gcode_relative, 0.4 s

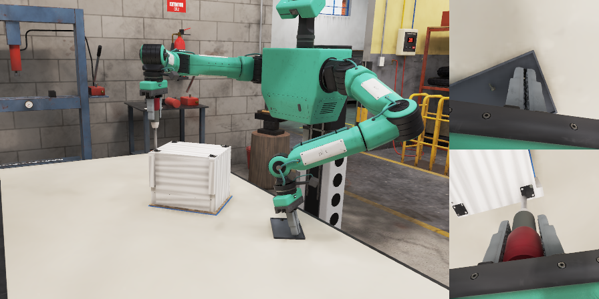R 711 -80 329, -1 0 -100, 85 52 -1, 36. L 487 406 19, -10 28 -96, 94 34 0, 3. Base. Camera 1371 1210 559, -58 -78 -24, -80 60 2

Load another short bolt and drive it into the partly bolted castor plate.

T1 G91 G1 X-0.6 Y-0.3 Z-0.6 A0.0 B0.0 C0.0 S26.7
T2 G91 G1 X0.2 Y-1.8 Z-1.6 A-9.3 B-3.1 C0.2 S6.6
